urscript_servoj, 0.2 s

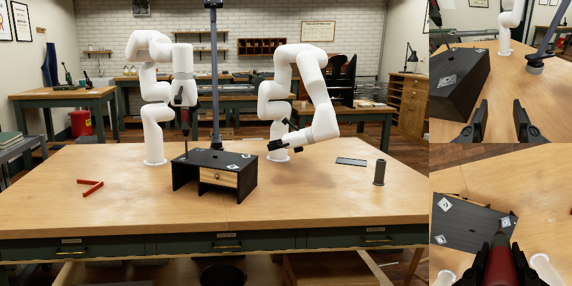R joints 24 -10 1 113 -1 77 38, 448 -145 321, 2 -1 -100, -21 -98 0, 36. L joints -7 6 -14 141 45 95 -157, 324 243 159, -34 -88 -33, -93 36 0, 40. Camera 1756 -84 585, -96 4 -27, 5 100 -1
servoj([0.4270, -0.1780, 0.0233, 1.9683, -0.0109, 1.3396, 0.6629]) # right
rq_move(153) # right
servoj([-0.1170, 0.1129, -0.2505, 2.4594, 0.7846, 1.6498, -2.7460]) # left
rq_move(140) # left

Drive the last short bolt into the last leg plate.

servoj([0.4292, -0.1800, 0.0267, 1.9676, -0.0102, 1.3429, 0.6673]) # right
rq_move(255) # right
